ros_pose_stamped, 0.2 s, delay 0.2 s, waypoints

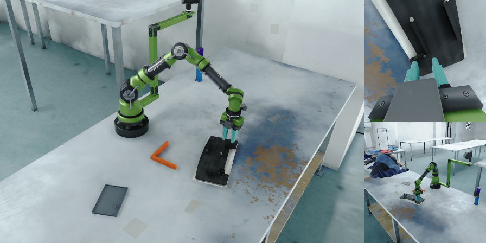R 464 159 55, -1 -5 -100, -100 -7 1, 32. Camera 996 -1009 1005, -47 68 -56, 81 58 3
pose: {position: {x: 0.4638, y: 0.1588, z: 0.0551}, orientation: {x: 0.730, y: -0.683, z: 0.017, w: 0.022}}
gripper: {position: 0.0321}

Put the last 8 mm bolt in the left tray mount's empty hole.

pose: {position: {x: 0.4650, y: 0.1571, z: 0.0593}, orientation: {x: 0.730, y: -0.683, z: 0.019, w: 0.020}}
gripper: {position: 0.0201}
